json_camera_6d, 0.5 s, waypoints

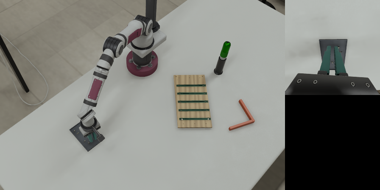R -226 197 1435, -3 51 86, -81 49 -32, 10. Camera 1345, 0 -55 -83
{"arm": {"position": [-0.226, 0.197, 1.435], "rotation": [0.583, 0.709, -0.396, -0.812, 0.490, -0.318], "gripper": 0.010}}

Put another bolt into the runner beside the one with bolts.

{"arm": {"position": [-0.250, 0.203, 1.436], "rotation": [0.583, 0.710, -0.396, -0.811, 0.484, -0.328], "gripper": 0.010}}
